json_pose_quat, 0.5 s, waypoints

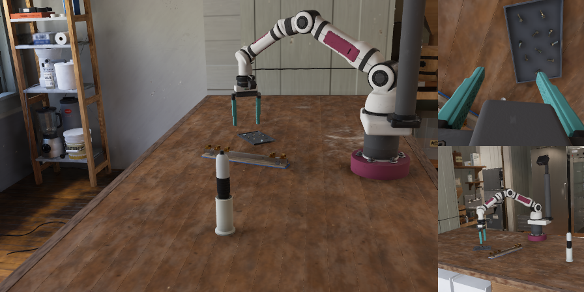R 448 -255 80, 0 1 -100, -94 -34 -1, 76. Camera 206 1356 516, 20 -93 -31, -98 -20 -4
{"arm": {"position": [0.448, -0.255, 0.080], "rotation": [0.005, -0.819, 0.574, 0.002], "gripper": 0.076}}

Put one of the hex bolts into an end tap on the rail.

{"arm": {"position": [0.418, -0.293, 0.071], "rotation": [0.002, -0.862, 0.506, 0.000]}}
